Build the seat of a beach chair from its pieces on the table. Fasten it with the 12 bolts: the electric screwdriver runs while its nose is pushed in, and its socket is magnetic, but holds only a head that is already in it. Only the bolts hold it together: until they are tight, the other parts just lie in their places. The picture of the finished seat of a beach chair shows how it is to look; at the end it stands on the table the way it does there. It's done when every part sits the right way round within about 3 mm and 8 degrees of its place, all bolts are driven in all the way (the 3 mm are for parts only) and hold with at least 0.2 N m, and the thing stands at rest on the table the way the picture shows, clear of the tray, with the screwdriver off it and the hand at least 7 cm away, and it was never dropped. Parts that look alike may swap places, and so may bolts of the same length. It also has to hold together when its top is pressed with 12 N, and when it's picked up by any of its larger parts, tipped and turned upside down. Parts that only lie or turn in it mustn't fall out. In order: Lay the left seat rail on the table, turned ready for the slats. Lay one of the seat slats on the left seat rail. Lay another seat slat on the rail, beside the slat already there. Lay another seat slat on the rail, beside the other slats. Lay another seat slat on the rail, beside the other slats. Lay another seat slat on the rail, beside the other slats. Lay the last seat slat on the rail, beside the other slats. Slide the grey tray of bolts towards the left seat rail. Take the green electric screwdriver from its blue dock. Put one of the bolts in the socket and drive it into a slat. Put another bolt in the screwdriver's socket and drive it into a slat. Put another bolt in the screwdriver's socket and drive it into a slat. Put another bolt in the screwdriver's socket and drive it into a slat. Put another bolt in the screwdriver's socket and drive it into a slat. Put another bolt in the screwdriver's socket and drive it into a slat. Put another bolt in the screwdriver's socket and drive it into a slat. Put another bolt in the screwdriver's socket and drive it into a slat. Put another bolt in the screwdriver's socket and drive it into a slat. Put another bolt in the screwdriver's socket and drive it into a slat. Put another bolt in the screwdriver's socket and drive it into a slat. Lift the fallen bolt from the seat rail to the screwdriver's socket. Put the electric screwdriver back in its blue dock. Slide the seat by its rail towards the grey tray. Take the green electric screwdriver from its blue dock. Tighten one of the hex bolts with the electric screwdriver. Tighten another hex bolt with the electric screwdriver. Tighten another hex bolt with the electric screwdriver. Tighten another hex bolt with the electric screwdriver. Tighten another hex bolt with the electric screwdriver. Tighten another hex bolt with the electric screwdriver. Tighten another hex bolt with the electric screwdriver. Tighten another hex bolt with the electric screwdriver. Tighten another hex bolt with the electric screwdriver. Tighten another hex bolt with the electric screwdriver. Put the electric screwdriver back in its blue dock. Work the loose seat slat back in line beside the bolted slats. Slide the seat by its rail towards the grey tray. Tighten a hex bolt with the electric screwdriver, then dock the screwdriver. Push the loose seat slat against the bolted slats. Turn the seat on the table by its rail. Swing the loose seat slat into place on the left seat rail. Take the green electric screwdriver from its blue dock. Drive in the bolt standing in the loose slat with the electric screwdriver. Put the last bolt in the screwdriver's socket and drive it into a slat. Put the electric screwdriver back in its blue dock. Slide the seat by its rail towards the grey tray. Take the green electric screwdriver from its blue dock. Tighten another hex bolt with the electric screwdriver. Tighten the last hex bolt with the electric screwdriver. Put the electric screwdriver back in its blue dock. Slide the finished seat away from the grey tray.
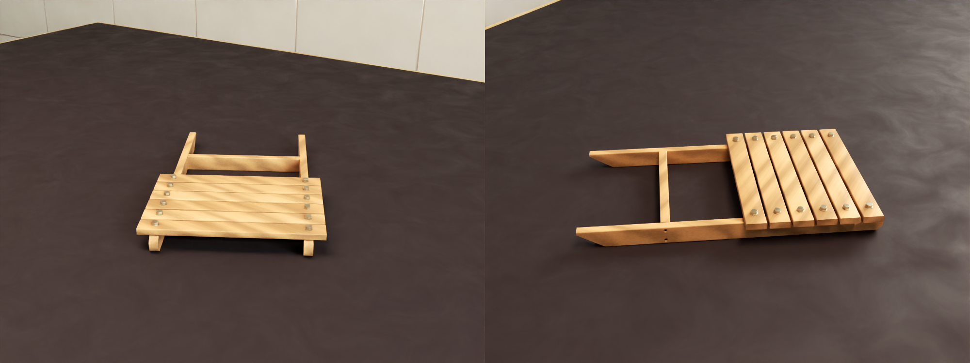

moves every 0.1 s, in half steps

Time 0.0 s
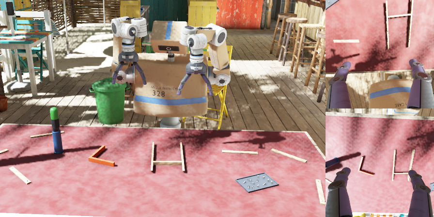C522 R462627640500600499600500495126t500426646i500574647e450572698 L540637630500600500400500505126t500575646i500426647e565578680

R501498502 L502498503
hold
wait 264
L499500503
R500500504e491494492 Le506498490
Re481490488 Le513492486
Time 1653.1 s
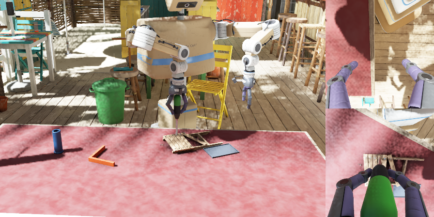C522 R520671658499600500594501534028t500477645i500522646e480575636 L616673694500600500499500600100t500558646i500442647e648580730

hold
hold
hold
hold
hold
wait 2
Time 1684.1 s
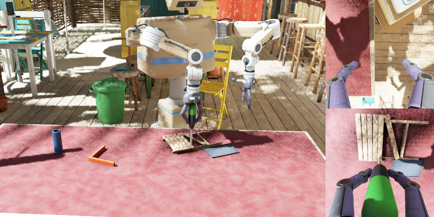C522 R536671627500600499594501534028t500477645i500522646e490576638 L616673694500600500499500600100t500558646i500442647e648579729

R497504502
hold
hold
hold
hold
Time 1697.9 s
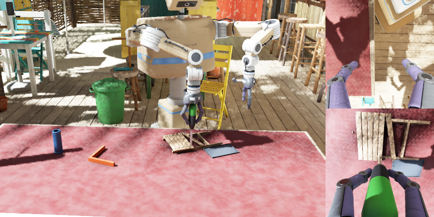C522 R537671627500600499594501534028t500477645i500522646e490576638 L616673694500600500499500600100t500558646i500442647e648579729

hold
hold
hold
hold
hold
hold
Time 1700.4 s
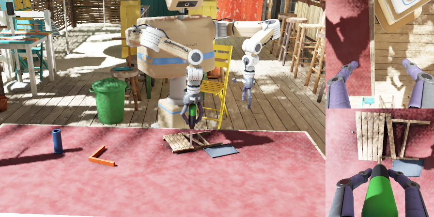C522 R537671627500600499594501534028t500477645i500522646e490576638 L616673694500600500499500600100t500558646i500442647e648579729

hold
hold
hold
hold
hold
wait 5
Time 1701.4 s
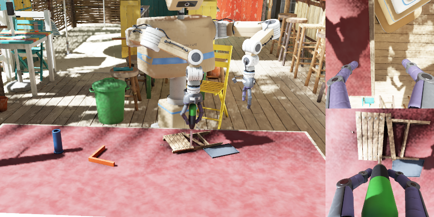C522 R537671627500600499594501534028t500477645i500522646e490576638 L616673694500600500499500600100t500558646i500442647e648579729

hold
hold
hold
hold
hold
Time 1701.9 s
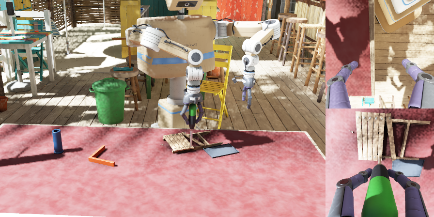C522 R537671627500600499594501534028t500477645i500522646e490576638 L616673694500600500499500600100t500558646i500442647e648579729

hold
hold
hold
hold
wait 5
R495496503
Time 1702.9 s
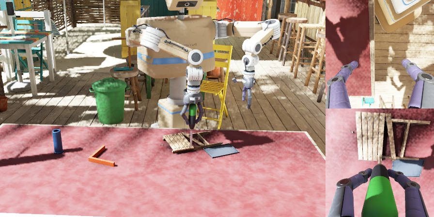C522 R537671627500600499594501534028t500477645i500522646e490576638 L616673694500600500499500600100t500558646i500442647e648579729

R490494503498500497500
R474496511494500485500e443492485
R458498520487500473500
R450502525484500465500
R453504523483500463500
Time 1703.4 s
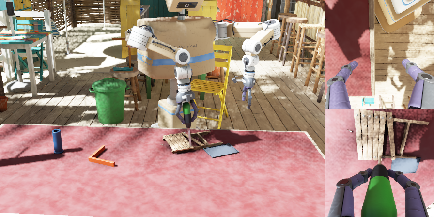C522 R531671629516598491593488535028t500477645i500522646e472576634 L616673694500600500499500600100t500558646i500442647e649580730

R454510524484500465500
R460510523486500469500i500461479
R476502514491500480500
R491492505
R501480502
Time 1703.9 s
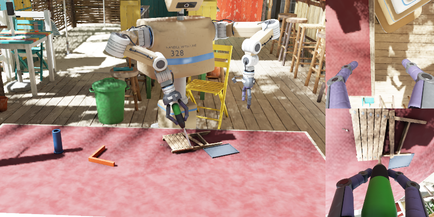C522 R523672633537591481588472537028t500477646i500522646e451582634 L616673694500600500499500600100t500558646i500442647e648580730

R502472503
R499456503
R499436503501502502500e500454507
R499412503505506504500
R500398500509510508500
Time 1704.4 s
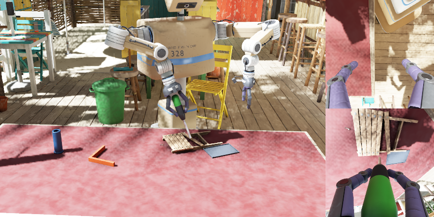C522 R523659633535592482589472535028t500477646i500522646e450572636 L616673694500600500499500600100t500558646i500442647e648580730

R498390492513516515500e522420517
R494390478516522521500
R483406454518524524500
R470428432519526526500
R460454415518528524500
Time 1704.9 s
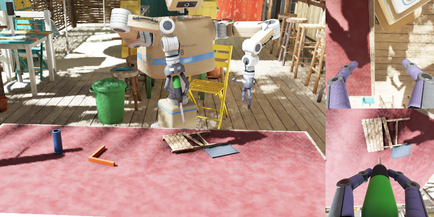C522 R519636624516598491598485515028t500477646i500522646e456556641 L616673694500600500499500600100t500558646i500442647e648579729

R458480411515526522500e560478507
R460494419509520520500
R467496431505514516500
R476506451503510510500
R486512471500506504500
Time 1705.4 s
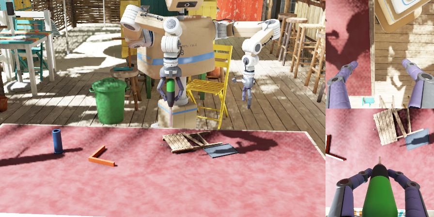C522 R510635605501600500600499498028t500477645i500522646e469554641 L616673694500600500499500600100t500558646i500442647e648579730

R491508489
hold
R498496504498500501500
hold
hold
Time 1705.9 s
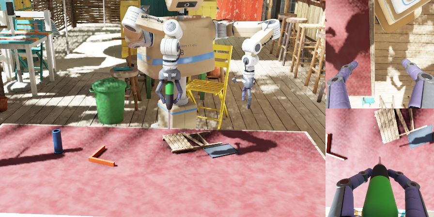C522 R509636603500600500600500497028t500477645i500522646e470555640 L616673694500600500499500600100t500558646i500442647e648579730

B500496495
B499487484
B497475470
B495464456
B493454443
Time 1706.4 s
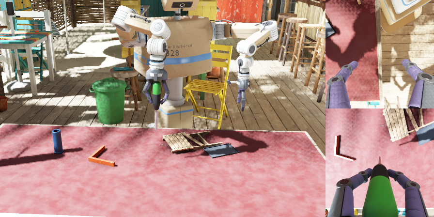C522 R490636601499600499599501489028t500477645i500522646e453555642 L604673684499600500506500600100t500558646i500442647e638579716

B492446433
B491442428
B490437423
B490439424
B490440426
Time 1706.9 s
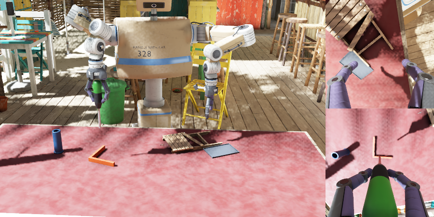C522 R424636607500600499593500464028t500477645i500522646e400555656 L556673658500600500532500595100t500558646i500442647e598579680

B491445433
R505494504 B493453442
B495463454
B497473467
B498485482
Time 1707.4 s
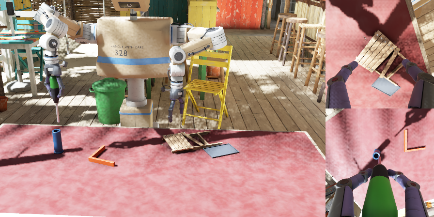C522 R378636622500600499584500446028t500477646i500522646e364555674 L517673647500600500549500587100t500558646i500442647e563579661

hold
hold
hold
hold
hold
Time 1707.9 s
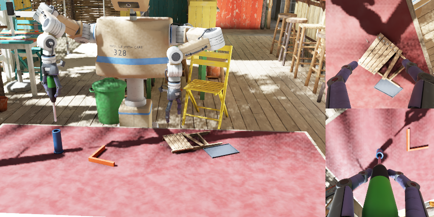C522 R376636623500600500584500445028t500477645i500522646e362555676 L515673646500600500550500586100t500558646i500442647e561579660

hold
hold
hold
hold
hold
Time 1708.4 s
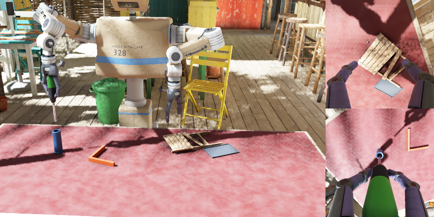C522 R376636623500600500584500446028t500477645i500522646e362555675 L515673646500600500550500586100t500558646i500442647e561579660

hold
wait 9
R499504503
R499522503
R498542501
R501558502
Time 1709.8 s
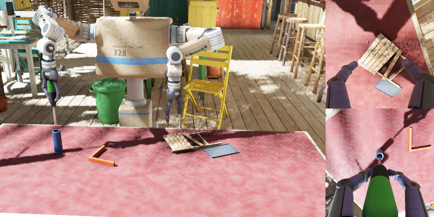C522 R376643623499600500584500446028t500477645i500522646e362558674 L515673646500600500550500586100t500558646i500442647e561579660

R499566503
R500564504
R500562504
R502562503
R502562503
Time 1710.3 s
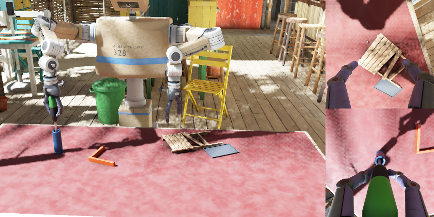C522 R376661623499600500584500446028t500477645i500522646e360569671 L515673646500600500550500586100t500558646i500442647e561579660

R502556503
R500550504
R502536503
R502524503
hold
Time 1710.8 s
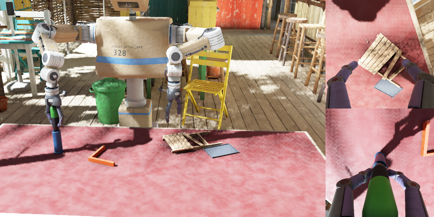C522 R376673623500600500584500446028t500477645i500522646e360577669 L515673646500600500550500586100t500558646i500442647e561579660

R501498502
hold
hold
hold
R500498504
R499502503
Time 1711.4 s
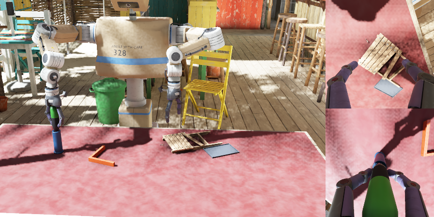C522 R376673623500600500584500446028t500477645i500522646e360578669 L515673646500600500550500586100t500558646i500442647e561579660

R499504503
R501502502
R502502503
R502502503
hold
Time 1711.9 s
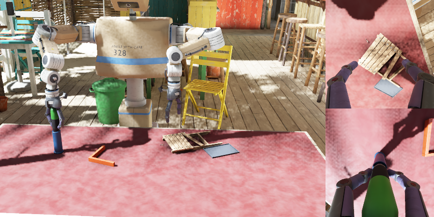C522 R376675622499600499584500446028t500477645i500522646e360579669 L515673646500600500550500586100t500558646i500442647e561579660

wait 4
R502502503t500523491i500466484
Rt500510497i500485495
Rt500499500i500501500
Rt500497500i500503500
Rt500496500i500504500
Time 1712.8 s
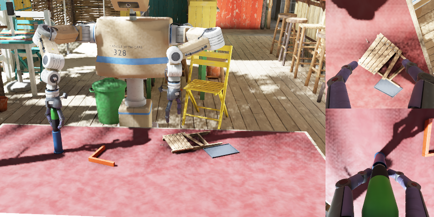C522 R376675623499600499584500446031t500476646i500523646e361579669 L515673646500600500550500586100t500558646i500442647e561579660

R499500503t500486500i500514500
Rt500482500i500516500
Rt500488500i500513500
Rt500496500
hold
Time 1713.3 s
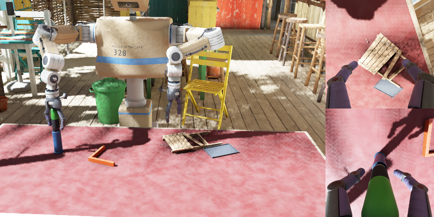C522 R376675622499600500584500446064t500459646i500540646e361579669 L515673646500600500550500586100t500558646i500442647e561579660

hold
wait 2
R500480504
R499458505
R499436503
R499422503
